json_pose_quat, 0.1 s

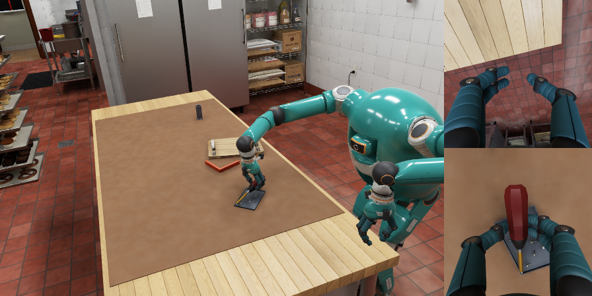R 570 -171 808, -21 -13 -97, -41 91 -3, 24, tips 0 -21 145, 12 21 146, -12 21 146. L 411 399 893, 0 0 -100, -96 27 0, 29, tips 0 24 145, 12 -22 146, -12 -23 146. Base. Camera 1092 1060 1669, -26 -85 -45, -94 33 -7
{"right": {"position": [0.570, -0.171, 0.808], "rotation": [0.120, 0.207, -0.970, 0.043], "gripper": 0.024, "thumb": [0.000, -0.021, 0.145], "index": [0.012, 0.021, 0.146], "middle": [-0.012, 0.021, 0.146]}, "left": {"position": [0.411, 0.399, 0.893], "rotation": [0.001, -0.603, 0.797, -0.001], "gripper": 0.029, "thumb": [0.000, 0.024, 0.145], "index": [0.012, -0.022, 0.146], "middle": [-0.012, -0.023, 0.146]}, "base": [0.000, 0.000, 0.000]}

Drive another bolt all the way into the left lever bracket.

{"right": {"position": [0.564, -0.173, 0.808], "rotation": [0.115, 0.215, -0.966, 0.082], "gripper": 0.010, "thumb": [0.000, 0.001, 0.135], "index": [0.012, 0.003, 0.139], "middle": [-0.012, 0.002, 0.139]}, "left": {"position": [0.410, 0.398, 0.893], "rotation": [0.000, -0.604, 0.797, -0.002], "index": [0.012, -0.023, 0.146]}}
